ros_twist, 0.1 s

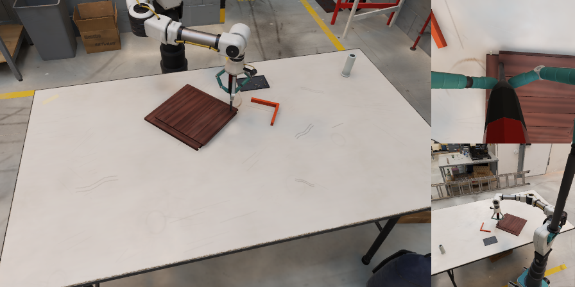R 652 -78 854, -2 -5 -100, -13 -99 5, 17, tips 0 -14 166, 13 7 166, -14 7 166. Base. Camera 1477 -755 1783, -53 38 -76, 58 82 1

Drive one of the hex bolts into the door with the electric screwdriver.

twist: {linear: {x: 0.000, y: 0.000, z: 0.000}, angular: {x: 0.00, y: 0.00, z: 0.00}}
gripper: {position: 0.003}
thumb: {thumb_x: 0.000, thumb_y: 0.000, thumb_z: 0.000}
index: {index_x: 0.000, index_y: 0.000, index_z: 0.000}
middle: {middle_x: 0.000, middle_y: 0.000, middle_z: 0.000}
cmd_vel: {linear: {x: 0.000, y: 0.000}, angular: {z: 0.00}}
